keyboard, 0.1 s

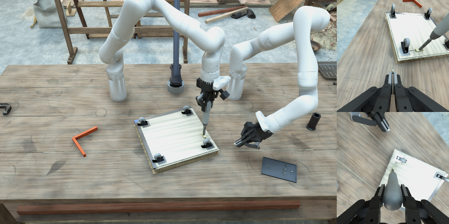R 167 814 903, 3 100 -3, -72 0 -69, 34. L 312 941 801, -67 74 2, -15 -16 98, 2. Camera 1812, 0 69 73, 100 0 0

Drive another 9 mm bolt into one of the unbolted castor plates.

R> x10 L> a4 f2 w1 k2 e2 j1 x2
